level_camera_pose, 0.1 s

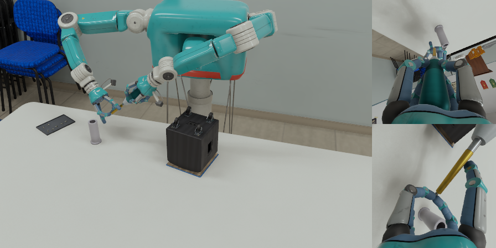R -324 814 1319, 56 71 -42, -60 0 -80, 0, tips 0 -6 110, 75 0 122, 0 5 111, -75 0 121. L -221 711 1285, -70 68 23, -7 26 -96, 26, tips 0 20 122, 20 0 122, 0 -20 122, -21 0 122. Base. Camera 1693, -1 55 84, 100 1 0
R419703580556571458440500420000t500500500i500500500m500500500r500500500 L445678571430568523493526404026t500500500i500500500m500500500r500500500 B500500500

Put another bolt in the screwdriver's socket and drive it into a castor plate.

Rt500507495m500489491 L444678571430568523493526404011t500470479i458505463m500538470r541506464
